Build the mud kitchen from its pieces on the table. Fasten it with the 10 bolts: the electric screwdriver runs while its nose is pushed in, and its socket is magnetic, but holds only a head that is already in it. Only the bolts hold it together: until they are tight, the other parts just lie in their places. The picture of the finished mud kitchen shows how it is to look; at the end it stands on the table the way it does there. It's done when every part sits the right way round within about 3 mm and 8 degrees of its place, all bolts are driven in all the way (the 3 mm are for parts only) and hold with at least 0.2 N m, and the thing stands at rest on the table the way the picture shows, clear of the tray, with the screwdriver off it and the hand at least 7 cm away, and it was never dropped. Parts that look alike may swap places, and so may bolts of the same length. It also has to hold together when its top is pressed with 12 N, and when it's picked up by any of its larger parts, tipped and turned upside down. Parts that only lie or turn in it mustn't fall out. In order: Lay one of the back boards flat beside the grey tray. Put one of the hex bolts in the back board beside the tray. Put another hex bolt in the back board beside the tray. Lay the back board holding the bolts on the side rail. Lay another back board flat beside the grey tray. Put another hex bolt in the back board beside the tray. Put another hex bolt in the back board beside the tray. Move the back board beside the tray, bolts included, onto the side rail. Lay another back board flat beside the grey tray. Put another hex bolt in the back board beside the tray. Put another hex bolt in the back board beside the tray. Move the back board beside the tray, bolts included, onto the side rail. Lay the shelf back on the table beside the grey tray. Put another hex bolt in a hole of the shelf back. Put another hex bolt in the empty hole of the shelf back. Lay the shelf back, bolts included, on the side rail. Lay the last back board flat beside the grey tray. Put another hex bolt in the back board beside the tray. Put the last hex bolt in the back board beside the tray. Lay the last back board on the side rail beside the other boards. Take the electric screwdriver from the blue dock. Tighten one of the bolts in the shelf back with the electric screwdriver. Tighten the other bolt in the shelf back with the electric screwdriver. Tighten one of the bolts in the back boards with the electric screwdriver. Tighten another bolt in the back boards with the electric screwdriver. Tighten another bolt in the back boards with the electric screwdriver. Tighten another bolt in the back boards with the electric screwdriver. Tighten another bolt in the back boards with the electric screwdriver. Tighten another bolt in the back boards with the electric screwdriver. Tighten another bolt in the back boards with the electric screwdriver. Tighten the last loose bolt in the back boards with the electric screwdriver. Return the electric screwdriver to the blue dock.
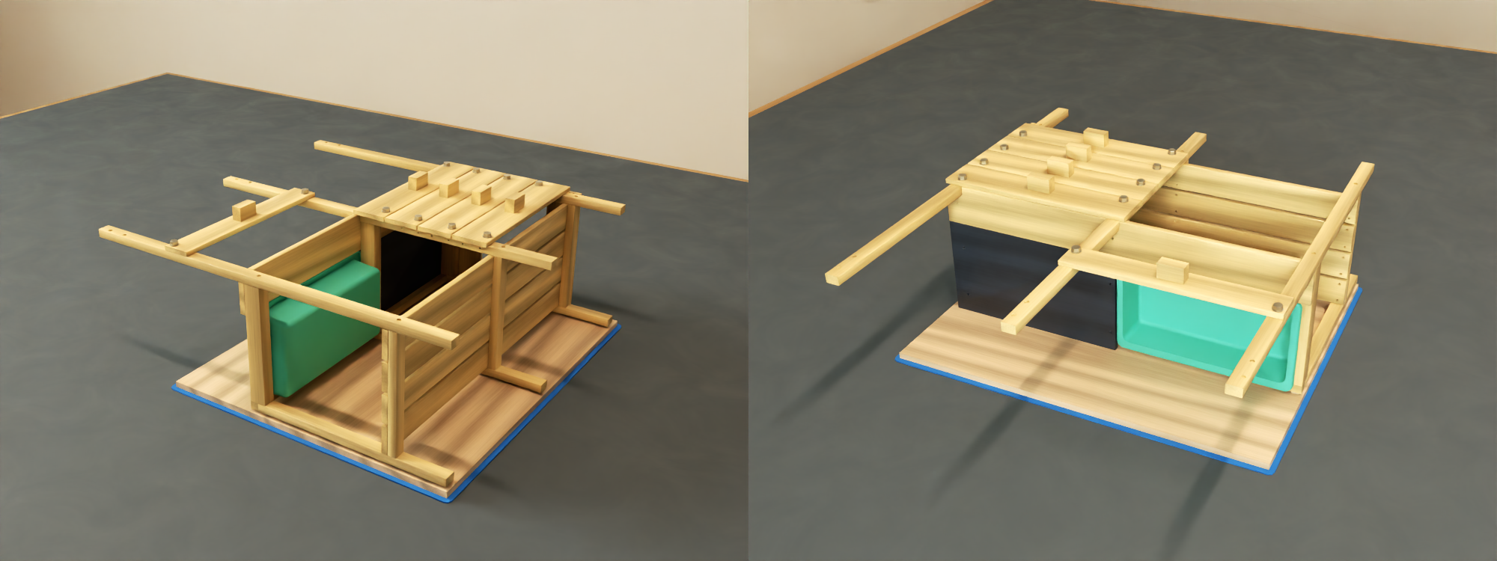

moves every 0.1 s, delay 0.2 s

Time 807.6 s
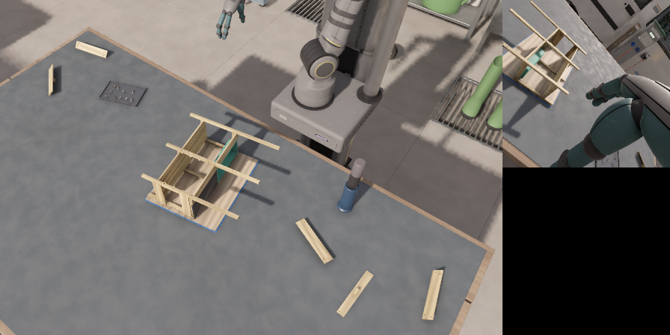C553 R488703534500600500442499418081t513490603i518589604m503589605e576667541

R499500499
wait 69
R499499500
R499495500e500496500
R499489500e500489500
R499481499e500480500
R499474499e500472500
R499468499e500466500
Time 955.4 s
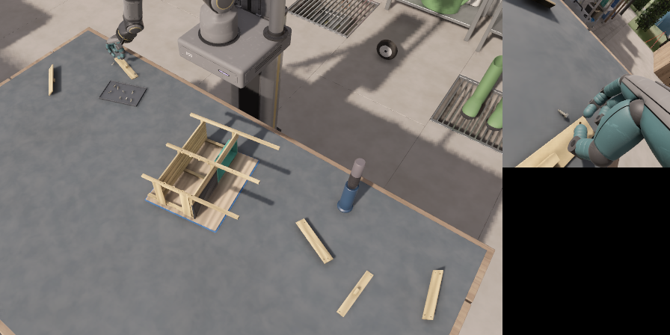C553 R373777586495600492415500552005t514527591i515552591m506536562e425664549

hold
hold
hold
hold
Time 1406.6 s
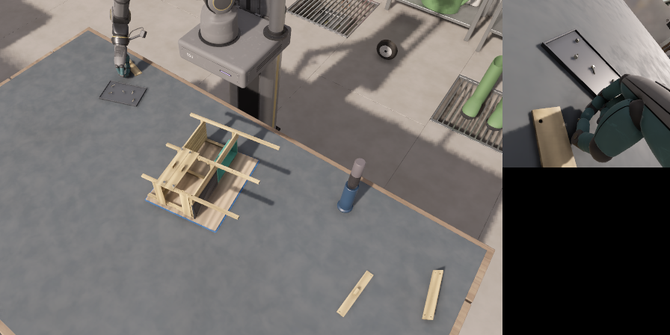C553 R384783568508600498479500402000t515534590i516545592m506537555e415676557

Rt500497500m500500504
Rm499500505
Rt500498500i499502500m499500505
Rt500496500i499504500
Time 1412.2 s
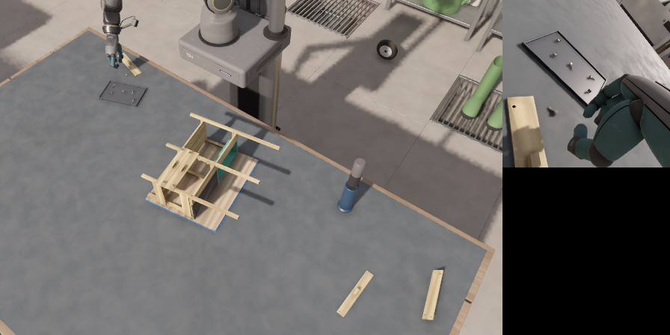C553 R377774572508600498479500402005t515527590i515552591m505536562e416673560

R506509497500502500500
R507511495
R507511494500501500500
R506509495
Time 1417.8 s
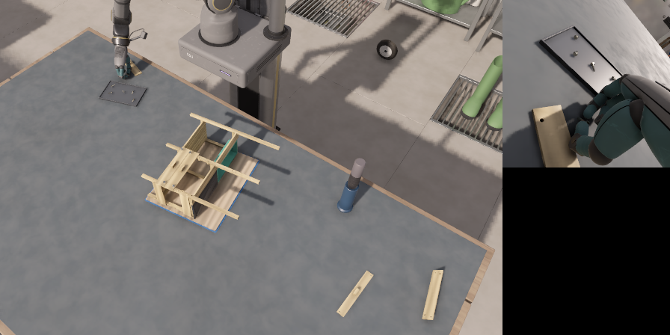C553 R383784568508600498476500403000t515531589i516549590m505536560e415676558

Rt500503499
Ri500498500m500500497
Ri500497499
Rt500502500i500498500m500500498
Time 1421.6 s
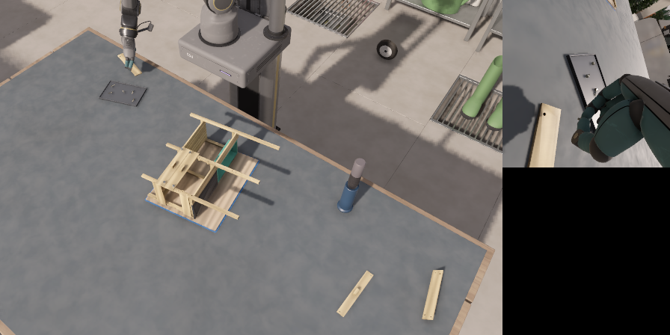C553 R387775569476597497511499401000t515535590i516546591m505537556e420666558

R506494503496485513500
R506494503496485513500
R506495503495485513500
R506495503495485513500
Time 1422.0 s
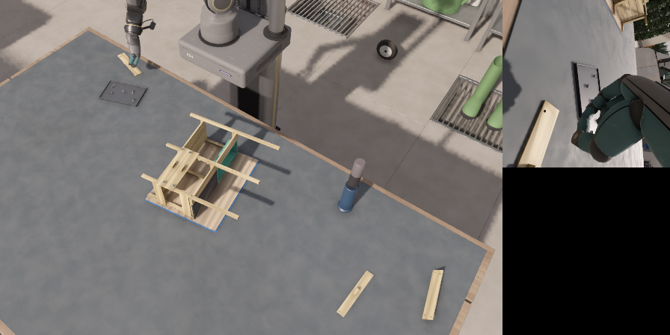C553 R389772570459590486532499405000t515535590i516546591m505537556e420665561

R506496503494485512500
R506496504494486512500
R506497504493486512500
R505498503494487510500
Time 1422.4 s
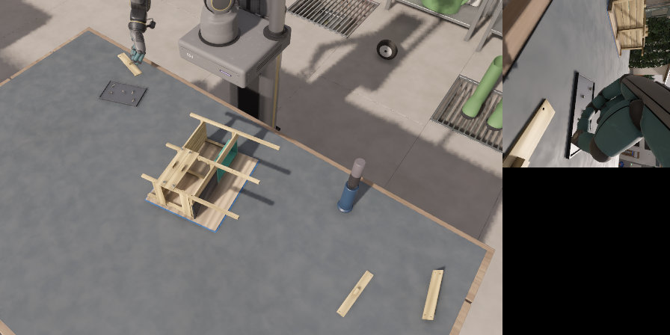C553 R391770571450582473547499412000t515535590i516546591m505537556e418666565

R504498502495490508500
R502499501497494505500
hold
hold
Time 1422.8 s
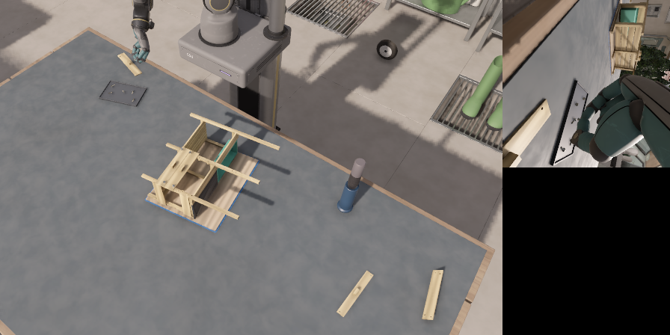C553 R393769572445573458561500421000t515535590i516546591m505537556e416669569

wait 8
R499498499500501499500
R498497498502503497500
R497495497504507494500
R496493497505510492500
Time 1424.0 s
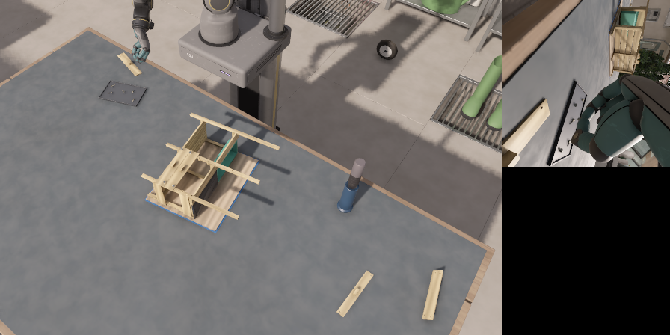C553 R393768572445571456562500422000t515535590i516546591m505537556e416669570

R496492496506512490500
R495493496506513489500
R494495496506514488500
R493496497506514488500
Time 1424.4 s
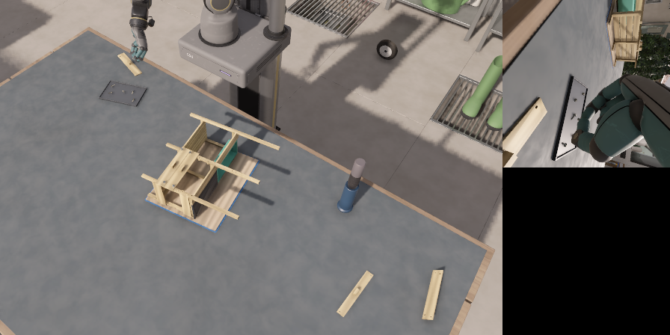C553 R392766571447578466553499415000t515535590i516546591m505537556e419665566

R493497496506514487500
R493497496505514487500e507496486
R493498497504514487500t499501500
R492499496503513487500
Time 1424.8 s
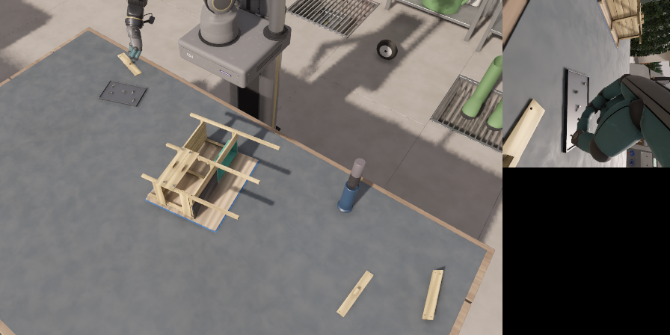C553 R390765570456588481538499407000t515535590i516546591m505537556e423661562

R492500496503513487500i501497498
R494501496502514487500
R494503497502514487500
R494506498501514487500
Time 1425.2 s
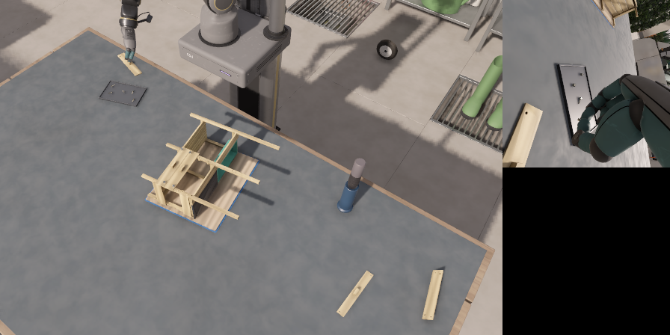C553 R388765569467594491523499403000t514535590i516546591m505537556e424660558

R493512498501513487500
R493517498500514487500
R494520498499514487500
R494521497499514487500t500502499
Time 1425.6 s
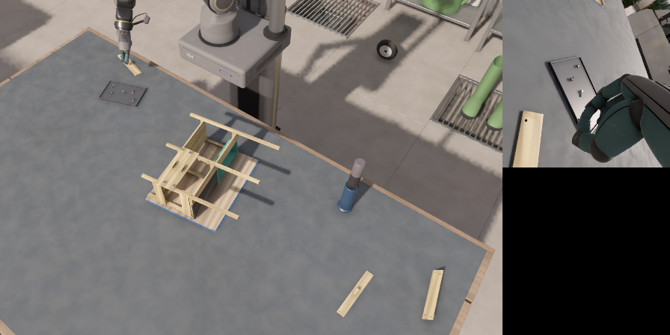C553 R386767569483598498505499400000t514534590i516546591m505537556e423663556

R495521498498512488500
R495520499498511490500
R497517500499508493500
R498512500500505496500
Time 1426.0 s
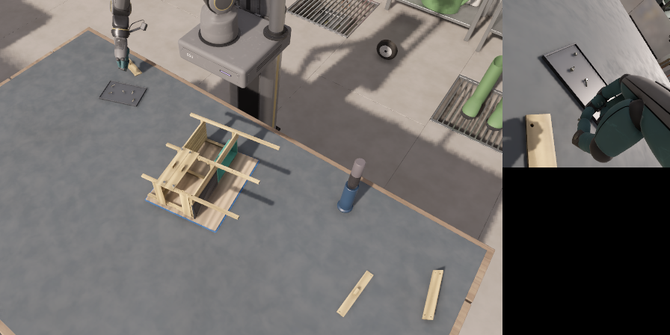C553 R384776568502600499486499401000t514535590i516546591m505537556e419670556

R499507499
R500505499
R500505499t501501500
R500505500
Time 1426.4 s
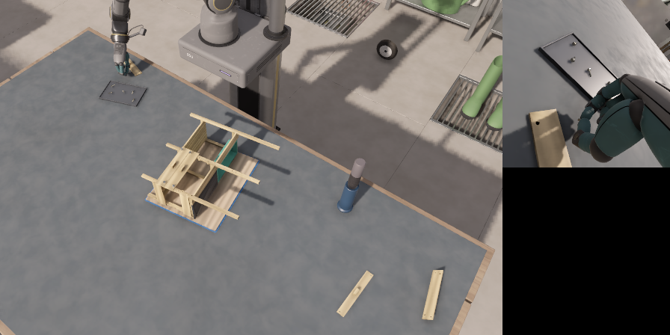C553 R384781568509600498478500402000t514535590i516546591m505537556e416675557

R500504500
R500503500
R500502500t500502499
Ri500498499
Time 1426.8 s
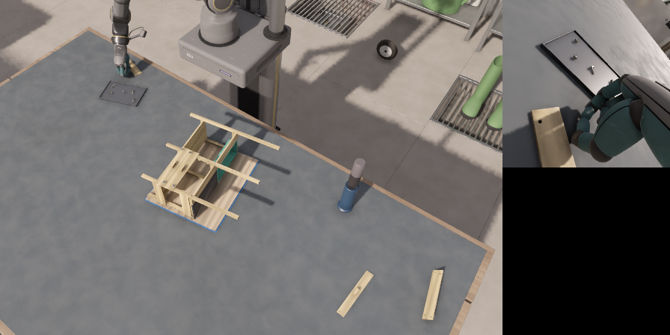C553 R384783568508600498478500402000t515534590i516545591m505537556e415676557

Ri500500501
Rt500502499
hold
hold
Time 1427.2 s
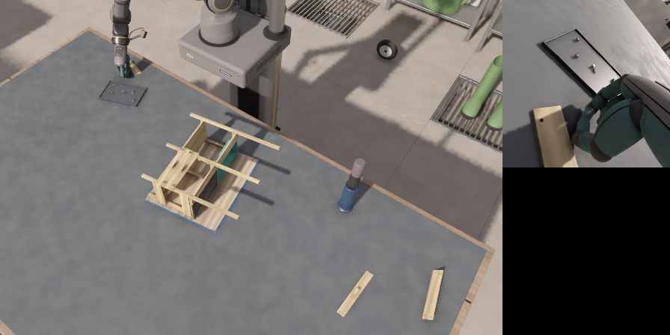C553 R384783568508600498479500402000t515535590i516544590m505537556e415676557

Ri499499500
hold
Rt500502499i500499500
hold
hold
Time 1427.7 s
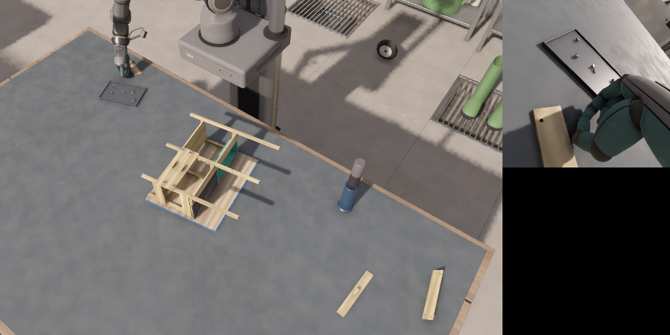C553 R384783568508600498479500402000t515535590i516544590m505537556e415676557

hold
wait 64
Rt500500499i499501501m500500502
Rt500497500i499503501m500499504
Rt500492501i499507501m500500504
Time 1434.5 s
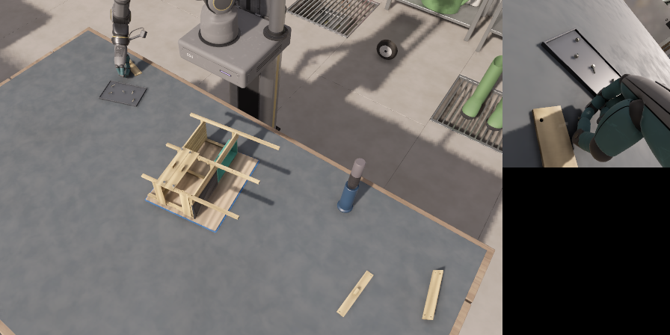C553 R384783568508600498479500402000t515535590i516544590m505537556e415676557

Ri499508501m500501503
Ri499507501m500500502
Ri499505501m500500502
Ri500501500
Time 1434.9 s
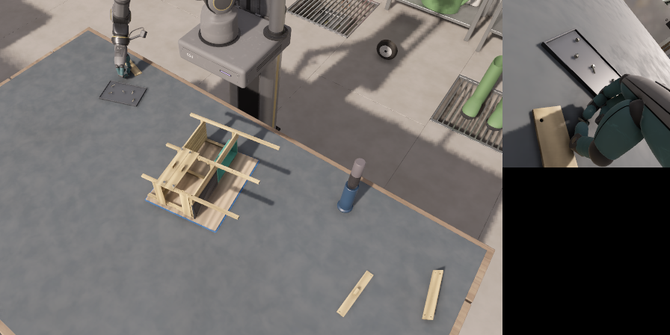C553 R384783568508600498479500402003t515529590i515551591m505537560e415676557

Ri500499500
R499498499m500500501
R499496499
R499495499
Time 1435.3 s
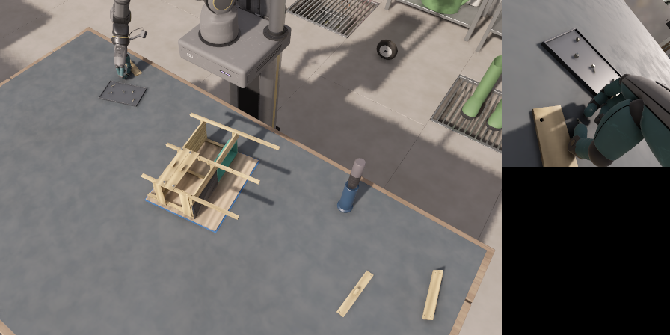C553 R384783568508600498479500402005t515527591i515553591m505537562e415676557

R497492501
R486481508
R477473514
R480477512
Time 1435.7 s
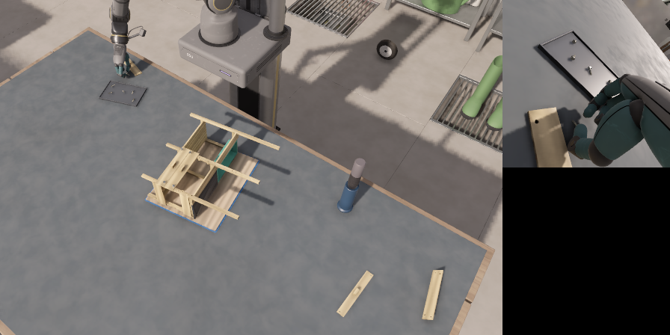C553 R383781568508600498479500402005t515527591i515552592m505537562e416675557

hold
hold
R500500500
hold
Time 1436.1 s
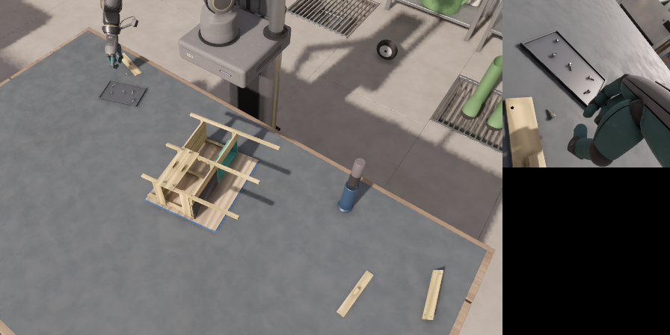C553 R377774572508600498479500402005t515527591i515552592m505537562e416673559

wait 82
R500500500500498499500
R501502499500496499500
R502504498500494500500
R504507497500492500500
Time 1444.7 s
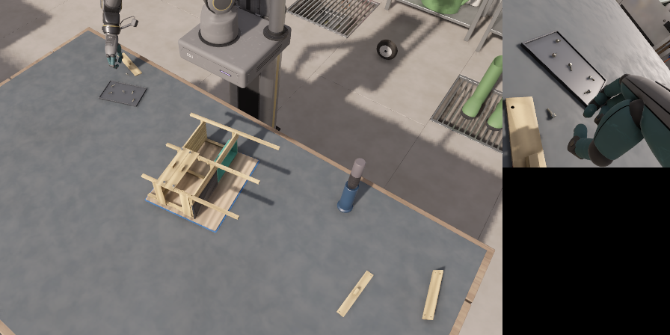C553 R377774572509600498480500402005t515527591i515552592m505537562e416673559

R506510496500493500500
R507512495500495500500
R507511496
R505507497
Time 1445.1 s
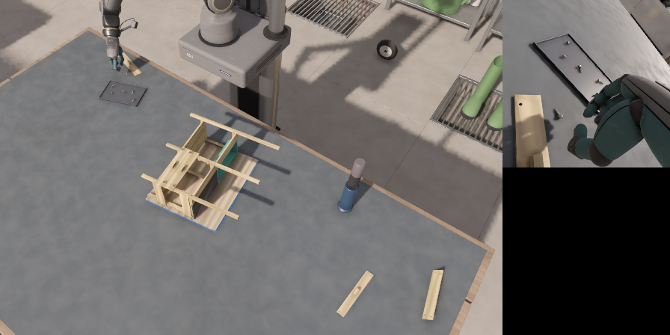C553 R378776571509600499488500401005t515527591i515552592m505537562e415676559

R503504498
hold
hold
hold
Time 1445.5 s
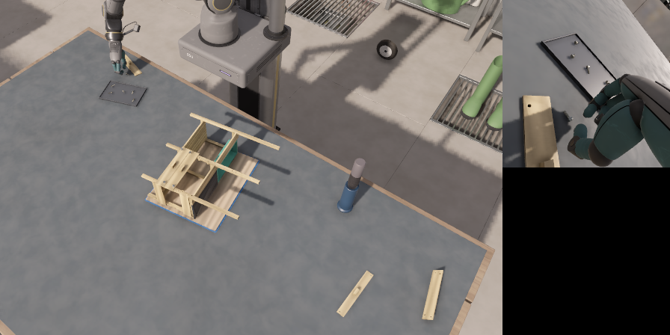C553 R380780570509600499490500401005t515527591i515552592m505537562e415677558

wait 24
R501500499
R504503498
R507505497
R508506496
R507505497
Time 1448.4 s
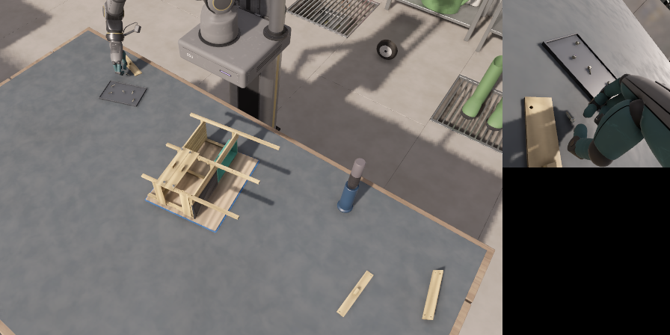C553 R381780569509600499489500401005t515527591i515552592m505537562e415677558

R505505498
R502505499
R500504500
R500503500
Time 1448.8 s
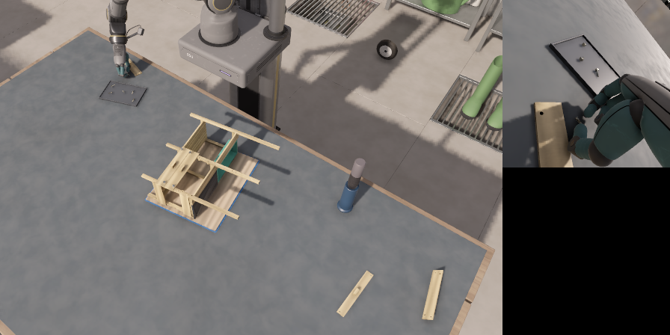C553 R384783568509600499490500401005t515527591i515552592m505537562e415677557

R500502500
hold
R500501500
hold
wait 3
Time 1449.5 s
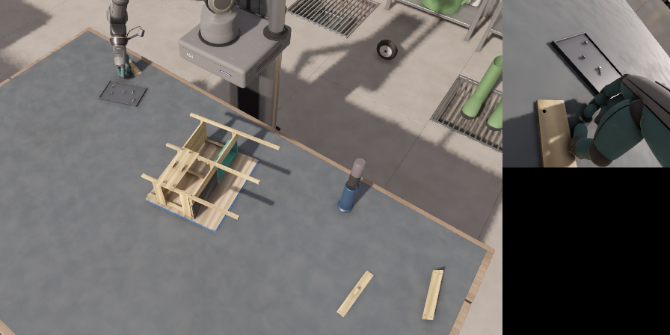C553 R383784569509600499490500401005t515527590i515552591m505537562e414678558

Rt500501500i500498500
Rt500501499i500498499
Rt501504498i501496498m500500498
Rt501506498i501494498m500500497
hold
Rm500500497
Rt500503499i500497499m500500497
hold
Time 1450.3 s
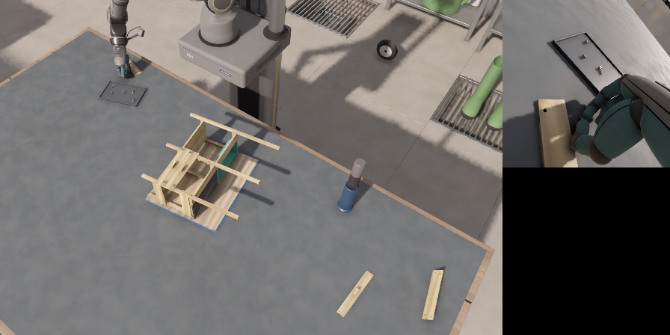C553 R384784569509600499490500401000t515532588i516547590m505537560e414678558

Rt500503500m500500497
Rt500503499i501497499
Rt500502499i500498499
Rt500500499i500499500m500500501
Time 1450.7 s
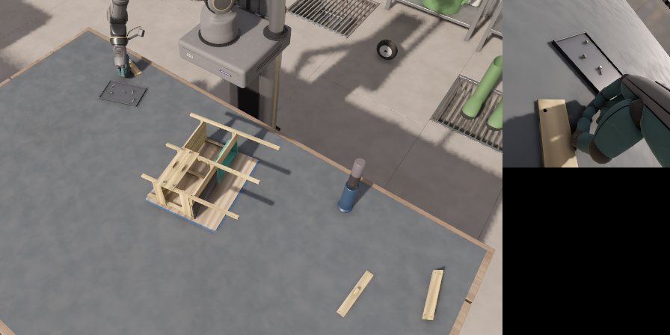C553 R384784569509600499490500401000t515534588i516546590m505537556e414678558

Rt500499500i500501500m500500502
R500499499t500498500
hold
Rt500498501i500502501m500500502
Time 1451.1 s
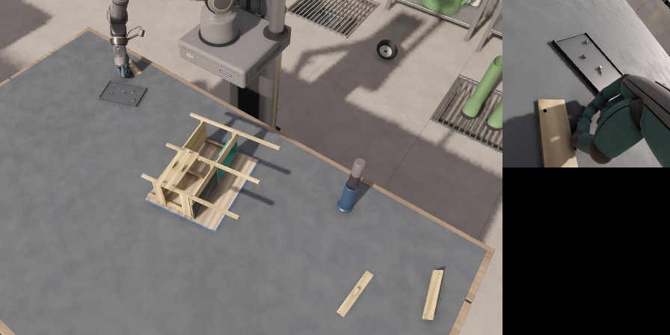C553 R384784569509600499490500401000t515534588i516546590m505537556e414678558

Rt499498501i499502501m500500504
R499499500t499498501i499503501m500500504
R498498500t499498501i499502501m500500503
R498499500
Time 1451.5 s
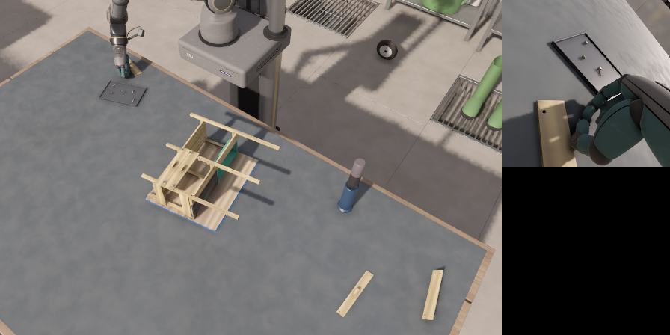C553 R384784568509600499490500401000t515531589i516548591m505537559e414678558

R499501500t500499501m500500501
Rm500500501
hold
hold
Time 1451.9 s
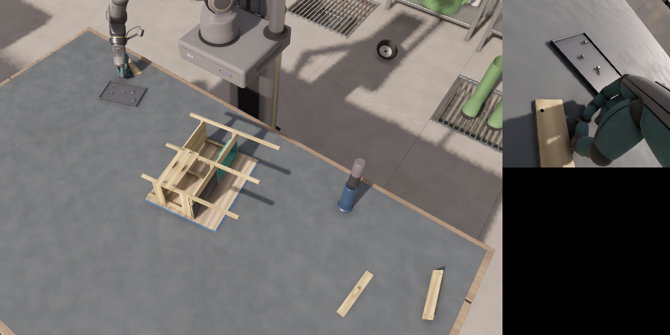C553 R383784569509600499490500401001t514530590i515550592m506536561e414678558

Rt500503499i500498499
Rt501505498i501495498m500500498
Rt501506497i501494497m500500497
Rt501505498
Ri500497499m500500497
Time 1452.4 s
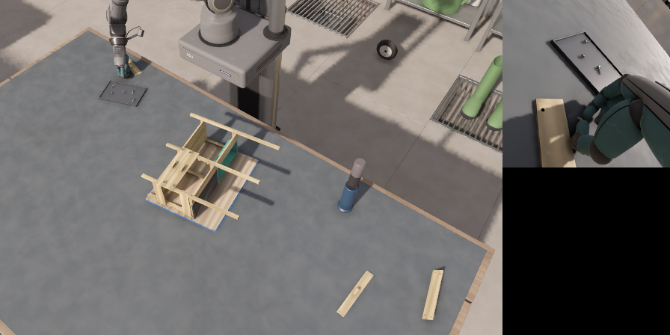C553 R383784569509600499490500401000t515533589i516547590m506536561e414678558

Rm500500497
Rt500503499
Rt500504499i501496499m500500497
hold
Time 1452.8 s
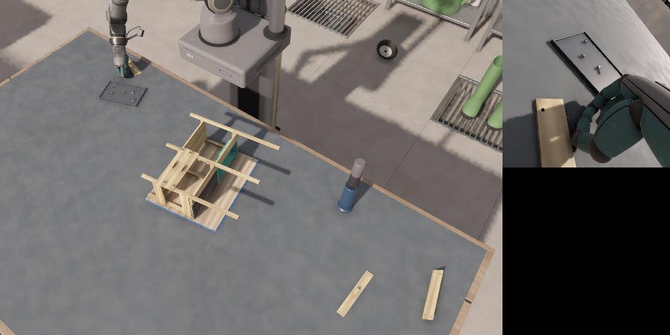C553 R383784569509600499490500401000t515534589i516546590m506536557e414678558

Ri501496498m500500498
Rt500505498i500495498m500501498
hold
hold
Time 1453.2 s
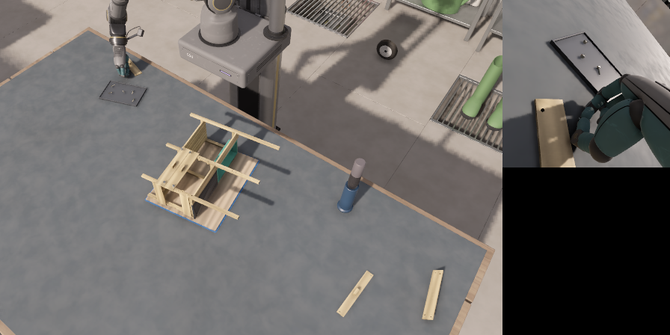C553 R383784569509600499490500401000t515534589i516545591m506537555e414678558

Rt501504498i501496498m500501499
R500498500
R500495500t501503498i501497498
R500492500t500503499
R500491499t500502499m500499501
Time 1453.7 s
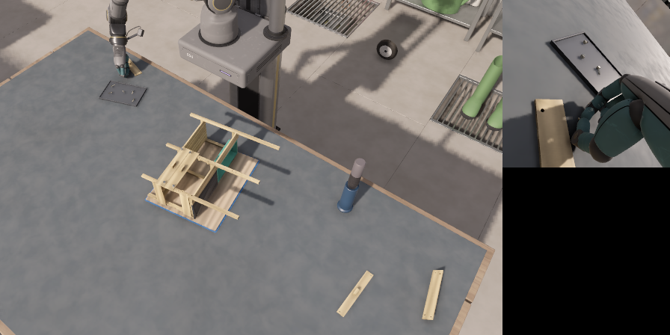C553 R383783569509600499490500401000t515534590i516545591m506538553e414678558

Ri500498499
hold
Rm500500501
hold
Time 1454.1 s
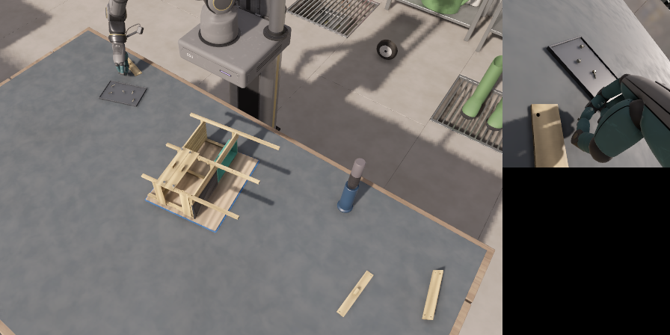C553 R383781568509600499490500401000t515534590i516545591m506537553e415676557

Rm500500501
hold
Rm500500501
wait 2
R500499500500499501500
R501498500500498503500
R502496500500495506500
